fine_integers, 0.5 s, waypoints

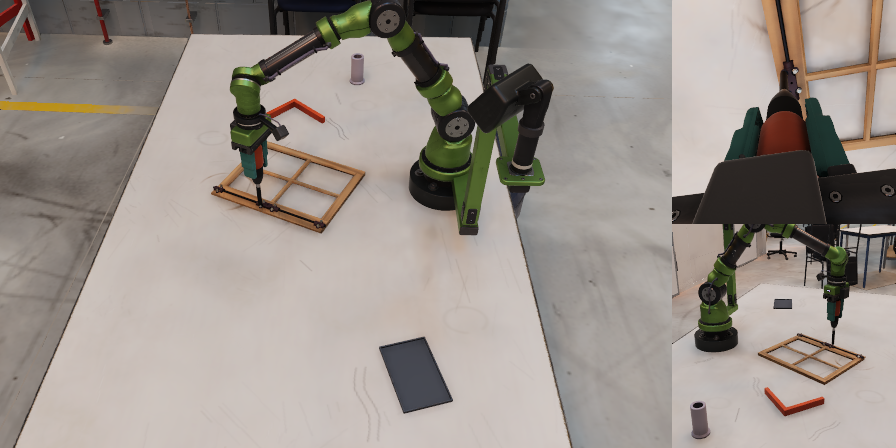R 450 97 137, 0 0 -100, -41 -91 0, 38. Camera 219 1229 1043, 3 -72 -69, -100 -4 -1
44956,9723,13678,-30692,6627,-9,3766

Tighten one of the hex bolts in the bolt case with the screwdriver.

44965,9725,13413,-30692,6623,-10,0
